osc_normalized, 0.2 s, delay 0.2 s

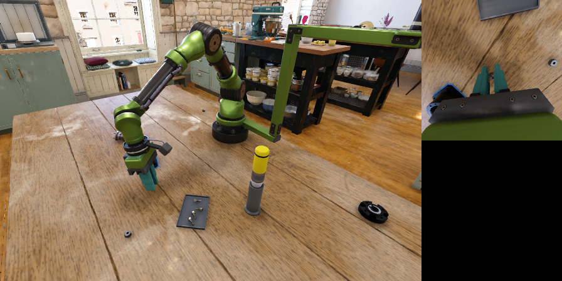R 448 135 43, -10 11 -99, 70 72 1, 15. Camera 601 621 494, -53 -67 -52, -79 61 1

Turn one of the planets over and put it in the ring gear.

[-0.065, -0.230, 0.062, -0.054, -0.028, -0.420, 1.00]
